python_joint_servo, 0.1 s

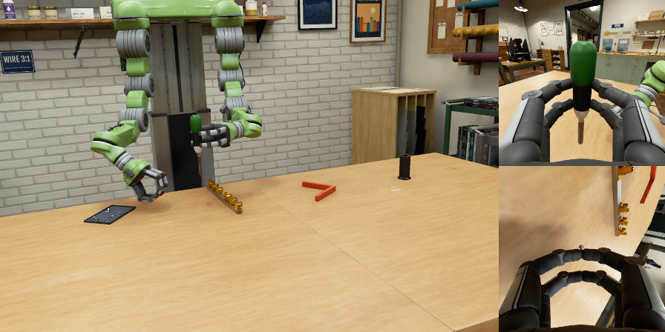R joints 25 -7 38 60 77 -99 -59, 555 -219 811, 43 60 -68, 29 62 73, 0, tips 18 -7 130, 18 7 129, -18 5 130, -18 -6 130. L joints -10 -6 43 54 105 -61 17, 612 -97 995, 47 -88 -1, -88 -47 -1, 22, tips 18 19 145, 18 -19 145, -18 -19 145, -18 19 146. Torso joints 722. Base. Camera 1921 -415 1242, -91 34 -25, 36 93 -5
right.servo_j([0.435, -0.120, 0.659, 1.043, 1.345, -1.735, -1.034])
right.gripper.move(0.000)
right.move_thumb(0.018, -0.007, 0.130)
right.move_index(0.018, 0.007, 0.129)
right.move_middle(-0.018, 0.005, 0.130)
right.move_ring(-0.018, -0.006, 0.130)
left.servo_j([-0.174, -0.106, 0.752, 0.942, 1.832, -1.059, 0.302])
left.gripper.move(0.022)
left.move_thumb(0.018, 0.019, 0.145)
left.move_index(0.018, -0.019, 0.145)
left.move_middle(-0.018, -0.019, 0.145)
left.move_ring(-0.018, 0.019, 0.146)
torso.move(0.722)
base.move(0.000, 0.000, 0.000)

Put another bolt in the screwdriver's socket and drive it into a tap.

right.servo_j([0.437, -0.129, 0.660, 1.020, 1.395, -1.692, -0.934])
right.move_thumb(0.018, -0.003, 0.127)
right.move_index(0.018, 0.002, 0.127)
right.move_middle(-0.018, -0.003, 0.125)
right.move_ring(-0.018, 0.003, 0.125)
left.servo_j([-0.174, -0.107, 0.753, 0.943, 1.832, -1.059, 0.303])
left.gripper.move(0.007)
left.move_thumb(0.019, -0.010, 0.131)
left.move_index(0.018, 0.026, 0.114)
left.move_middle(-0.018, 0.026, 0.115)
left.move_ring(-0.018, -0.024, 0.119)
